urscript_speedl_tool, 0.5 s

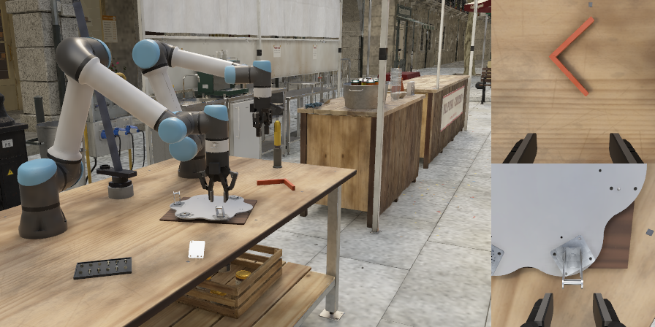R -98 472 1582, 0 100 -3, 98 0 -18, 39. L 68 345 2092, 0 100 0, -50 0 -87, 67. Camera 576, 0 23 97, 100 2 0

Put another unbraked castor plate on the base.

speedl(in_tool([-0.198, 0.000, 0.008, -0.01, -0.18, -0.07]), a=5) # right
rq_move(77) # right
speedl(in_tool([0.001, 0.000, 0.000, 0.00, 0.00, 0.00]), a=5) # left
rq_move(54) # left
